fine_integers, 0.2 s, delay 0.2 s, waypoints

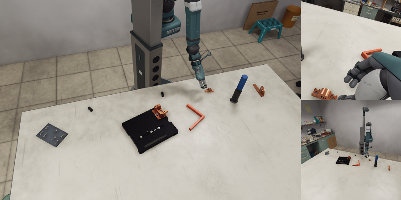R 2 -530 69, 34 -24 -91, -64 -77 -4, 26, tips 15 26 124, 24 67 125, 7 67 125. Base. Camera -814 -1145 1047, 36 54 -76, 84 -55 0
157,-52975,6899,27827,-10240,6280,2582,1530,2630,12432,2357,6714,12514,667,6711,12499,0,0,0

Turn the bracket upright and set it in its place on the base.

1096,-52632,6299,28220,-9551,5887,2618,1501,2598,12438,2355,6792,12518,663,6751,12503,57,0,1
